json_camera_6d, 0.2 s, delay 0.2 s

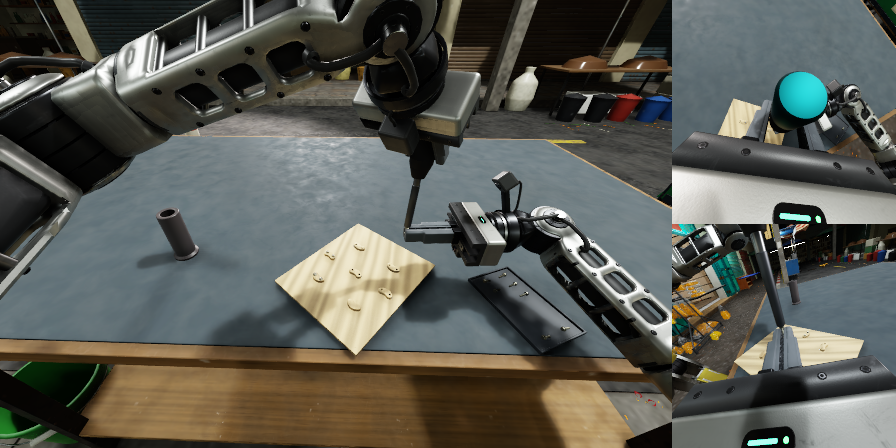R 126 15 424, -100 2 8, 5 -60 80, 2. L 121 -100 344, 43 22 87, 79 37 -49, 35. Base. Camera 378, 0 -80 -61
{"right": {"position": [0.126, 0.015, 0.424], "rotation": [-0.066, -0.798, -0.599, 0.046, -0.603, 0.797], "gripper": 0.002}, "left": {"position": [0.121, -0.100, 0.344], "rotation": [0.431, -0.902, 0.016, 0.791, 0.369, -0.489], "gripper": 0.035}, "base": [0.000, 0.000, 0.000]}

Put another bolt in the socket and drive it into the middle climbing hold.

{"right": {"position": [0.126, 0.015, 0.424], "rotation": [-0.066, -0.797, -0.600, 0.046, -0.603, 0.796], "gripper": 0.005}, "left": {"position": [0.120, -0.092, 0.349], "rotation": [0.431, -0.902, 0.015, 0.790, 0.369, -0.489], "gripper": 0.000}, "base": [0.000, 0.000, 0.000]}
